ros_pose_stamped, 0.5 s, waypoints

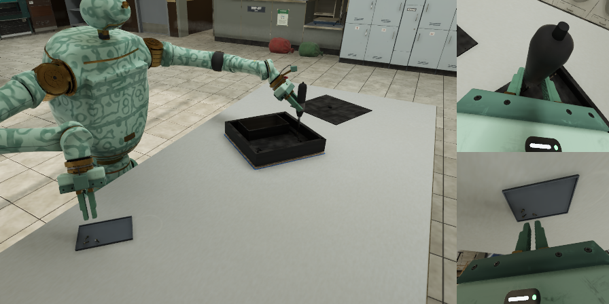R 438 -422 835, 32 -26 -91, 65 76 1, 10. L 737 411 915, 75 9 -66, 12 -99 0, 35. Base. Camera 1088 -805 1407, -43 75 -50, 87 50 0
right_pose: {position: {x: 0.4383, y: -0.4219, z: 0.8347}, orientation: {x: 0.339, y: 0.917, z: -0.070, w: 0.200}}
right_gripper: {position: 0.0098}
left_pose: {position: {x: 0.7373, y: 0.4108, z: 0.9154}, orientation: {x: -0.908, y: -0.056, z: -0.414, w: 0.023}}
left_gripper: {position: 0.0348}
base: {forward: 0.0000, left: 0.0000, turn_left: 0.000}

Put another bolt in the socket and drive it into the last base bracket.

right_pose: {position: {x: 0.4351, y: -0.4549, z: 0.8148}, orientation: {x: 0.488, y: 0.843, z: -0.112, w: 0.196}}
right_gripper: {position: 0.0099}
left_pose: {position: {x: 0.7368, y: 0.4107, z: 0.9168}, orientation: {x: -0.908, y: -0.056, z: -0.415, w: 0.023}}
left_gripper: {position: 0.0258}
